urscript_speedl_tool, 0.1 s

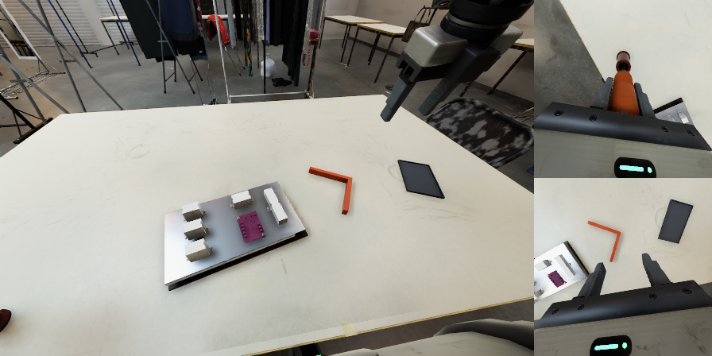R 257 148 315, 5 97 23, 99 -9 14, 65. L -490 207 29, 0 100 0, 45 0 90, 34. Base. Head -8 46. Camera 414, 0 72 69, 100 0 0

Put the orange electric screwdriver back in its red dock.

speedl(in_tool([0.000, 0.000, 0.000, 0.00, 0.00, 0.00]), a=5) # right
rq_move(105) # right
speedl(in_tool([-0.001, 0.001, 0.118, 0.00, 0.00, 0.00]), a=5) # left
rq_move(255) # left
set_base([0.000, 0.000, 0.00])
set_head([0.00, 0.00])
